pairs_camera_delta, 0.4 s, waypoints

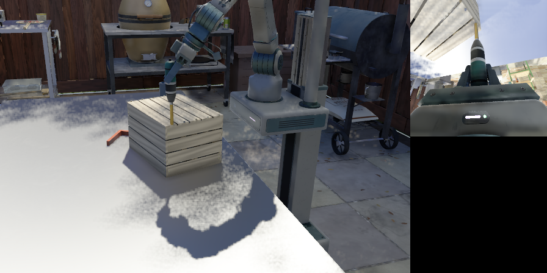R -116 -187 1295, -58 77 26, 7 36 -93, 34. Base. Camera 662, 2 -93 -37

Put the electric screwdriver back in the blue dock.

position x=-1 y=+0 z=-1 rotation rx=+0.2 ry=+0.0 rz=+0.1 grip=-34 | base forward=+0 left=+0 turn_left=+0.0
